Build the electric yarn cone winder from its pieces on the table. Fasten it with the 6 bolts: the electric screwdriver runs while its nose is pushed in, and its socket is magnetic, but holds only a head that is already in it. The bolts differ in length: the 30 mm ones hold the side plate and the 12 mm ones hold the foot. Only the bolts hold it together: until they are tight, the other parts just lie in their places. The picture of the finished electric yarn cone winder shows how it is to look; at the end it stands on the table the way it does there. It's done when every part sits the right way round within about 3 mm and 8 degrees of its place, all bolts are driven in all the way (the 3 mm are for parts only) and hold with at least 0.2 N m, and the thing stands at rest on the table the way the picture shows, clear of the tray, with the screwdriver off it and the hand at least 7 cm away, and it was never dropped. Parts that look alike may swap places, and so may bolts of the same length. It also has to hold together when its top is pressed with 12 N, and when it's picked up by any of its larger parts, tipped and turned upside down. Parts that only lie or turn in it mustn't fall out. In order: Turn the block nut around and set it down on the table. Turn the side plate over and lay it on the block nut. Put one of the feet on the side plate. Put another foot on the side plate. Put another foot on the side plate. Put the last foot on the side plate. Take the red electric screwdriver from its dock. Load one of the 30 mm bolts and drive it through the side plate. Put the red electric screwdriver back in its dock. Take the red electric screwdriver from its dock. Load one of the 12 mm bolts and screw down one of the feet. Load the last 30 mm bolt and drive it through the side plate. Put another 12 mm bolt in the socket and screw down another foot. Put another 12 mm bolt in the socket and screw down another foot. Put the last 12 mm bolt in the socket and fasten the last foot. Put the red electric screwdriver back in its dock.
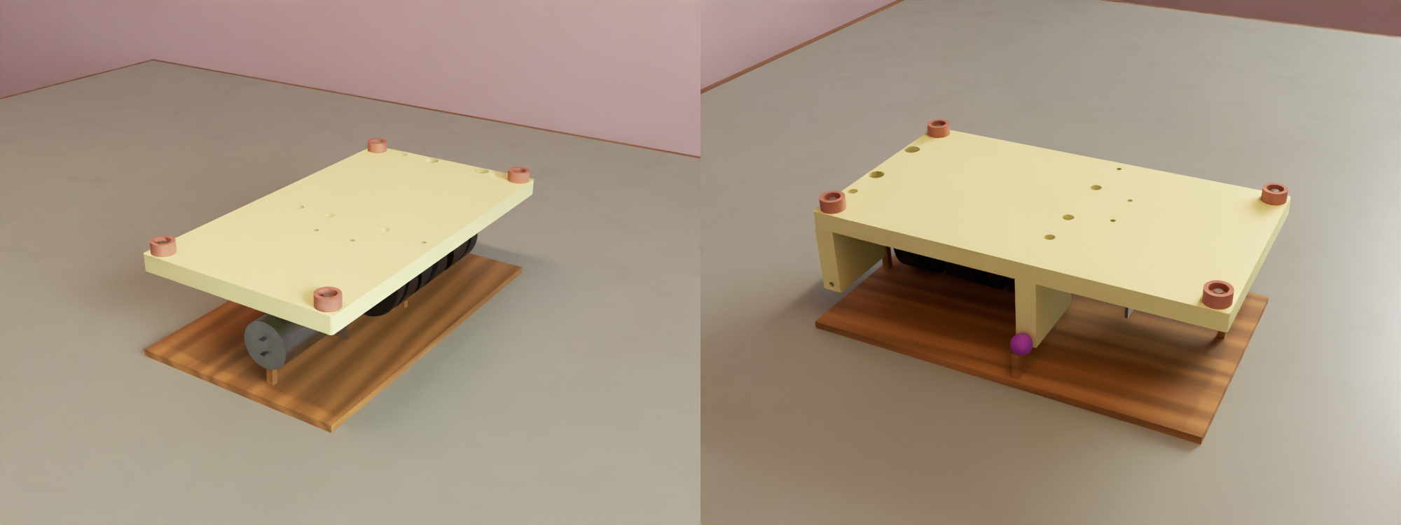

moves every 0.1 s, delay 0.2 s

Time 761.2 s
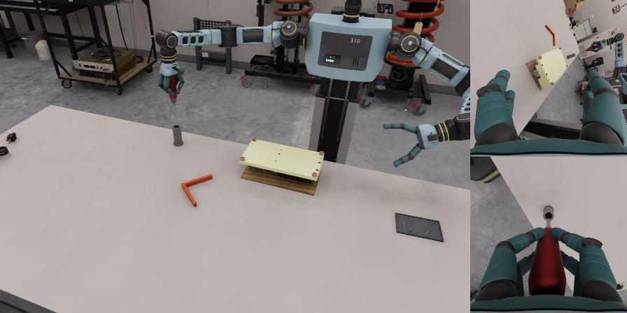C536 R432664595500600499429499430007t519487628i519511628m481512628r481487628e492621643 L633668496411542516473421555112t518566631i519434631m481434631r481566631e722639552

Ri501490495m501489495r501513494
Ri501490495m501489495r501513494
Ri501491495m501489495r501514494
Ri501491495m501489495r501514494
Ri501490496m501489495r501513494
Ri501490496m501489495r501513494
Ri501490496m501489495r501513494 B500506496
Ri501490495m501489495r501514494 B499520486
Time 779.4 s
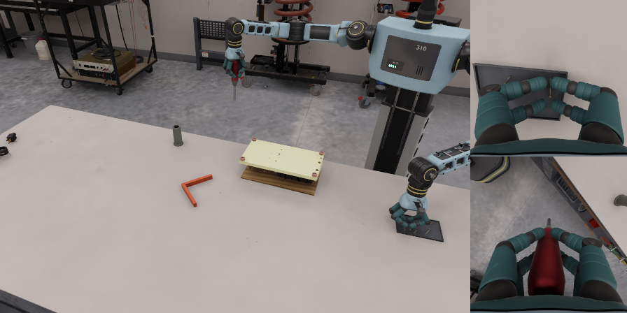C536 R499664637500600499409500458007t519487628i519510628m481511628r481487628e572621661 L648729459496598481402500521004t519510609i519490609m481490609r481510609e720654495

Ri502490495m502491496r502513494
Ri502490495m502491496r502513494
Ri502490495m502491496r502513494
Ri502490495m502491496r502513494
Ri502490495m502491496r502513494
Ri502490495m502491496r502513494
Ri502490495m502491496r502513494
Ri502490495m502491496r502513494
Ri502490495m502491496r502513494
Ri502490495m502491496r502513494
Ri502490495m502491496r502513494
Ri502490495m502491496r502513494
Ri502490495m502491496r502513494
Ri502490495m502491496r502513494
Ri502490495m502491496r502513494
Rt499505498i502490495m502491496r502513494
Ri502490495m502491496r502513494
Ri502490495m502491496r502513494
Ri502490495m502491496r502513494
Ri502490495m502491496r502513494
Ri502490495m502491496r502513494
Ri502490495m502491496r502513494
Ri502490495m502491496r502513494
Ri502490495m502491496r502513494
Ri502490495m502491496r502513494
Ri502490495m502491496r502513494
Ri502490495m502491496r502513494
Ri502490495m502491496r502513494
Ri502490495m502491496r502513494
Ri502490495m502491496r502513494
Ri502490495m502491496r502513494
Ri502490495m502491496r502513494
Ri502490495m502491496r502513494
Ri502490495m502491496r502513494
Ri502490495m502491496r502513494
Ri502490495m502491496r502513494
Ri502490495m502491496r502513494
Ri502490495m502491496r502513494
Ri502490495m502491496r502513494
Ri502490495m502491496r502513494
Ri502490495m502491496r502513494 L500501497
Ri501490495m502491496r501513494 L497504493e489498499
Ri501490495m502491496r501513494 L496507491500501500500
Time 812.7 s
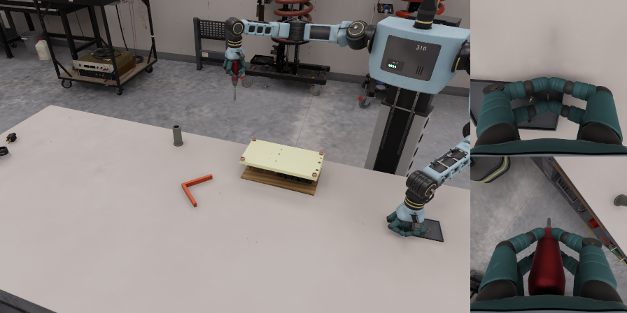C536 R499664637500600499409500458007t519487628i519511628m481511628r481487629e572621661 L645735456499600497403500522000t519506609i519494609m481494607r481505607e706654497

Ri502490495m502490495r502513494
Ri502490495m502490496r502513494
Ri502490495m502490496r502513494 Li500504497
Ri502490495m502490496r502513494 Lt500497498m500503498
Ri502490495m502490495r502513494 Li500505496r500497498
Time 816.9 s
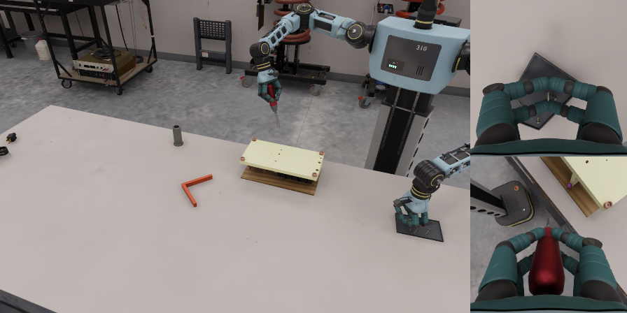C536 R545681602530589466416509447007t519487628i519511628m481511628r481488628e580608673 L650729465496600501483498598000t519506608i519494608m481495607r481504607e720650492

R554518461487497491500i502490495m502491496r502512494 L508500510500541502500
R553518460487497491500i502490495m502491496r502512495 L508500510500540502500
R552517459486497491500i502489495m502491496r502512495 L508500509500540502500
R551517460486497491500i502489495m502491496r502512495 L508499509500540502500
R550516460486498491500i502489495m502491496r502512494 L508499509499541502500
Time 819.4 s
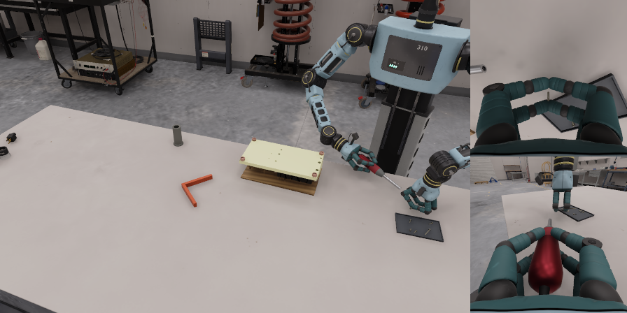C536 R637717529567520428427500432007t519487628i519511628m481511628r481488628e594673637 L665729483490599510547514413000t519506608i519494608m481495607r481504607e739642491

Ri502489495m502492497r502512495 L506499510497540506500
Ri502489495m502491496r502512495 L507499510497540506500
Ri502489495m502491496r502512495 L507500510497540506500e506494499
Ri502489495m502491496r502512495 L508500511496540506500
Ri502489495m502491496r502512495 L508500511496540506500
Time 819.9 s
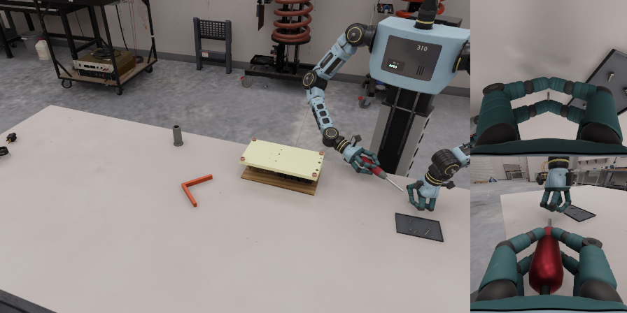C536 R638718528566520428426500432007t519488628i519511628m481511628r481488628e594673635 L667729486489599512493511401000t519506608i519494608m481495607r481504607e742641491

Ri502489495m502492496r502512495 L508499510496540507500
Ri502489495m502492497r502512495 L507500511496540507500
Ri502489495m502492497r502512495 L507500509497537506500
Ri502489495m502492497r502512495 L505500508497531505500
Ri502489495m502491496r502512495 L504499506498522504500
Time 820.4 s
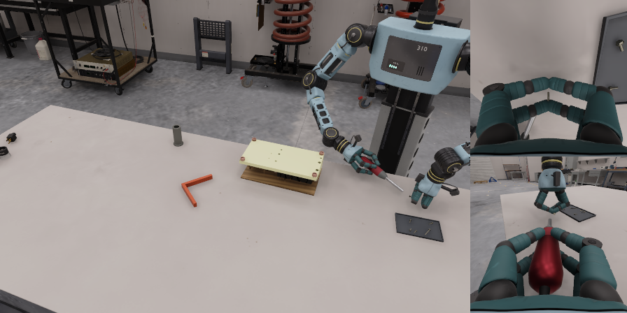C536 R638718528566520428427500432007t519488628i519511628m481511628r481488628e594673635 L670729490487598513441503419000t519506608i519494608m481495607r481504607e745639491

Ri502489495m502491496r502512495
Ri502489495m502491496r502512495
R500499501499500500500i502489495m502491496r502512495 L501499502500502500500
Ri502489494m502492496r502512494
Ri502489494m502492496r502512494
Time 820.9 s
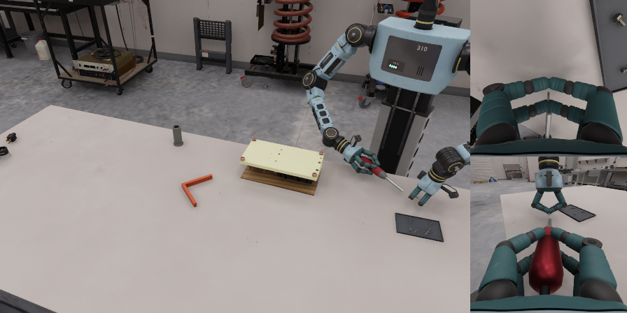C536 R638718528566520428427500432007t519488628i519511628m481511628r481488628e594673635 L671729492486598515427500432000t519506608i519494608m481495607r481504607e746639492

Ri502489495m502492497r502512495
Ri502489495m502492497r502511495
Ri502489495m502492497r502511495
Ri502489495m502491496r502512495
Ri502489495m502491496r502512495
Ri502489495m502491496r502512495
Ri502489495m502492497r502512495
Ri502489495m502492497r502512495
Ri502489495m502492497r502512495
Ri502489495m502491497r502512495
Ri502489495m502491497r502512495
Ri502489495m502491496r502512494
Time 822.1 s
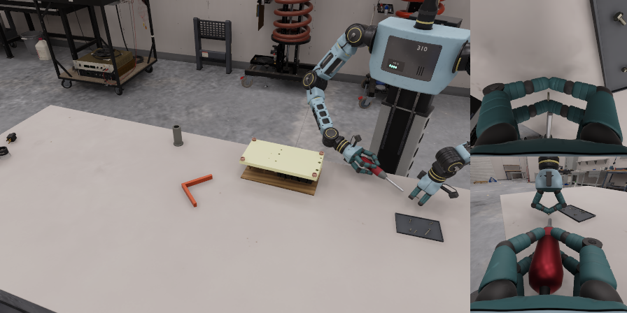C536 R638718528566520428426500432007t519488628i519511628m481511628r481488628e594673635 L671729492486598515426500432000t519506608i519494608m481495607r481504607e746639492

Ri502489495m502492496r502512494
Ri502489495m502492496r502512495
Ri502489495m502492496r502512495
Ri502489495m502492496r502512495
Ri502489495m502492497r502512495
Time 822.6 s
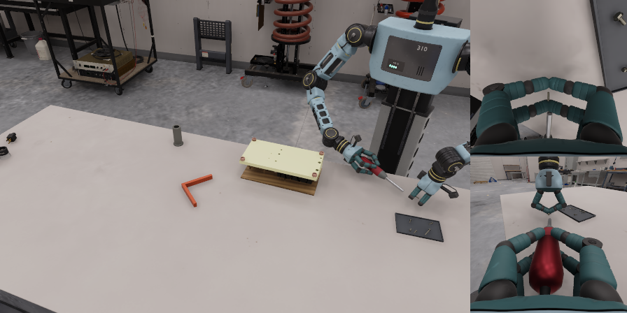C536 R638718528566520428426500432007t519488628i519511628m481511628r481488628e594673635 L671729492486598515426500432000t519506608i519494608m481495607r481504607e746639492

Ri502489495m502492497r502512495
Ri502489495m502492497r502512495
Ri502489495m502491496r502512494
Ri502489495m502491496r502512494
Ri502489495m502491496r502512494
Ri502489495m502492496r502511495
Ri502489495m502492496r502511495
Ri502489495m502492497r502511495
Ri502489495m502492497r502512495
Ri502489495m502492497r502512495
Ri502489495m502491497r502511495
Ri502489495m502491497r502511495
Ri502489495m502492497r502512495
Ri502489495m502492496r502512495
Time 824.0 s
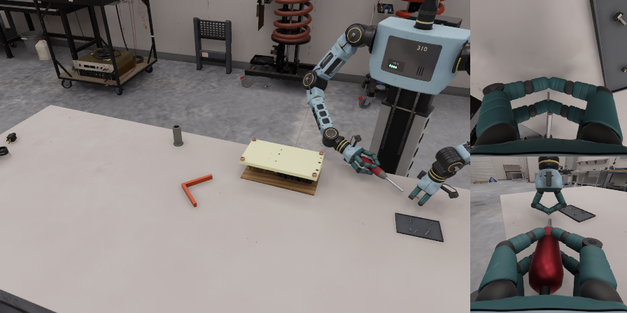C536 R638718528566520428426500432007t519488628i519511628m481511628r481488628e594673635 L671729492486598515426500432000t519506608i519494608m481495607r481504607e746639492

Ri502489495m502492496r502512495
Ri502489495m502492496r502512495
Ri502489495m502492497r502512495
Ri502489495m502492497r502512495
Ri502489495m502492497r502512495
Ri502489495m502491496r502512495
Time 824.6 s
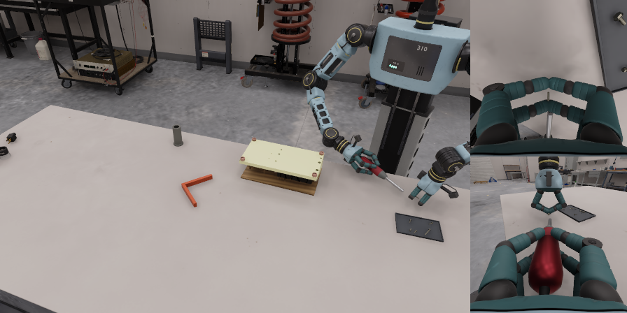C536 R638718528566520428426500432007t519488628i519511628m481511628r481488628e594673635 L671729492486598515426500432000t519506608i519494608m481495607r481504607e746639492

Ri502489495m502491496r502512495
Ri502489495m502491496r502512495
Ri502489495m502492497r502512495
Ri502489495m502492497r502512495
Ri502489495m502492497r502512495
Ri502489495m502491496r502512495
Ri502489495m502491496r502512495
Ri502489495m502491496r502512494
Ri502489495m502492496r502512494
Ri502489495m502492497r502512495
Ri502489495m502492497r502511495
Ri502489495m502492497r502511495
Ri502489495m502491496r502512495
Ri502489495m502491496r502512495
Ri502489495m502491496r502512495
Ri502489495m502492497r502512495
Ri502489495m502492497r502512495
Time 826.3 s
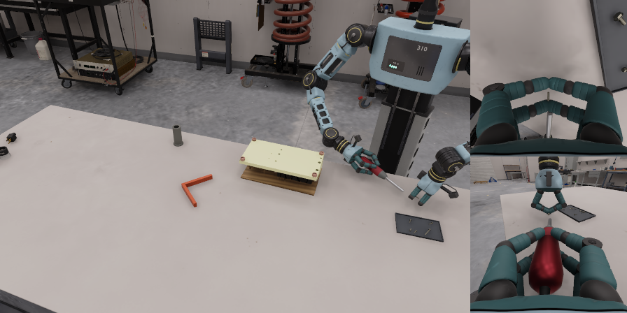C536 R638718528566520428426500432007t519488628i519511628m481511628r481488628e594673635 L671729492486598515426500432000t519506608i519494608m481495607r481504607e746639492

Ri502489495m502492497r502512495
Ri502489495m502491496r502512495
Ri502489495m502491496r502512495
Ri502489495m502491496r502512495
Ri502490495m502492496r502512494
Ri502490495m502492496r502512494
Ri502489495m502492497r502512495
Ri502489495m502492497r502511495
Ri502489495m502492497r502511495
Ri502489495m502491496r502511495
Ri502489495m502491496r502511495
Ri502489495m502491496r502511495
Ri502489495m502492497r502511495
Ri502489495m502492497r502511495
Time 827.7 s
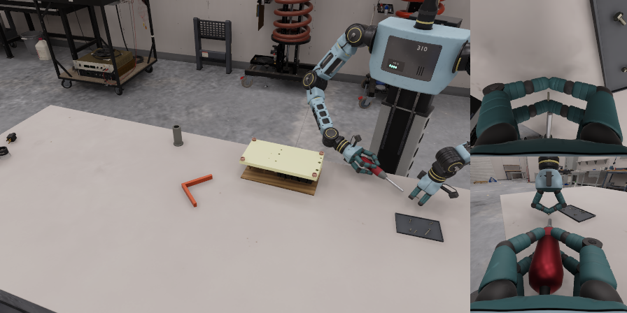C536 R638718528566520428426500432007t519488628i519511628m481511628r481488628e594673635 L671729492486598515426500432000t519506608i519494608m481495607r481504607e746639492

Ri502489495m502492497r502511495
Ri502489495m502491497r502511495
Ri502489495m502491496r502511495
Ri502489495m502491496r502511495
Ri502489495m502492496r502511495
Ri502489495m502492496r502512495
Ri502489495m502492497r502512495
Ri502489495m502492497r502511495
Ri502489495m502492497r502511495
Ri502489495m502491496r502512495
Ri502489495m502491496r502512495
Ri502489495m502492496r502512495
Ri502489495m502492497r502512495
Ri502489495m502492497r502512495
